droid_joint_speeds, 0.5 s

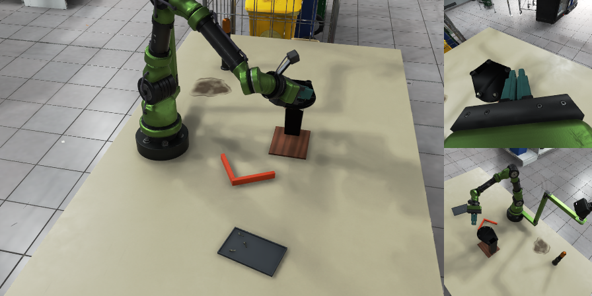R joints 30 10 4 116 53 74 41, 437 -10 259, 58 67 -46, 75 -66 0, 6. Camera 465 -1109 898, -19 77 -61, 97 23 -1

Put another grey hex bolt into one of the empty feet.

[0.06, 0.34, 0.33, 0.09, 0.40, 0.24, -0.70, 0.95]
